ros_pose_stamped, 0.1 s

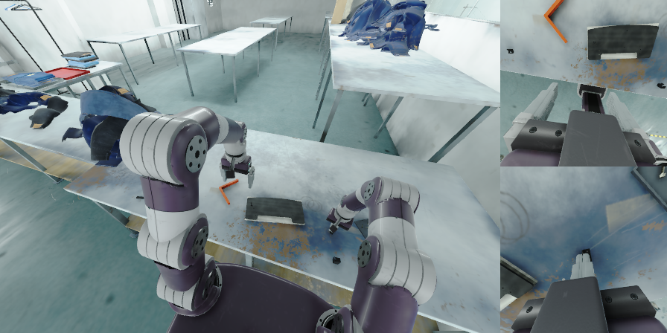R 488 -252 28, 0 -1 -100, -29 -96 1, 0. L 401 198 330, 0 0 -100, 0 -100 0, 94. Base. Camera 20 25 830, 67 22 -71, 31 -95 0
right_pose: {position: {x: 0.4880, y: -0.2516, z: 0.0275}, orientation: {x: 0.989, y: -0.145, z: 0.000, w: 0.005}}
right_gripper: {position: 0.0000}
left_pose: {position: {x: 0.4011, y: 0.1976, z: 0.3296}, orientation: {x: -1.000, y: 0.000, z: 0.001, w: 0.001}}
left_gripper: {position: 0.0940}
base: {forward: 0.0000, left: 0.0000, turn_left: 0.000}

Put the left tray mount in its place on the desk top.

right_pose: {position: {x: 0.4880, y: -0.2506, z: 0.0372}, orientation: {x: 0.990, y: -0.143, z: 0.000, w: 0.005}}
right_gripper: {position: 0.0004}
left_pose: {position: {x: 0.4010, y: 0.1977, z: 0.3297}, orientation: {x: -1.000, y: 0.000, z: 0.001, w: 0.001}}
base: {forward: 0.0001, left: 0.0000, turn_left: 0.000}
